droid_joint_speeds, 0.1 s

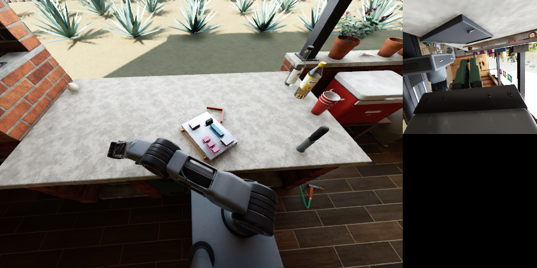R joints -62 70 57 -27 107 -26, 349 366 71, 4 -86 -51, 100 5 -1, 6. Torso joints 458. Base. Head -4 54. Camera 13 162 716, 59 -4 -81, -7 -100 0

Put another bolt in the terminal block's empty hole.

[0.17, -0.75, 0.76, -0.01, -0.44, -0.15, 1.00, 0.000, 0.000, 0.000, 0.00, 0.00, 0.00]
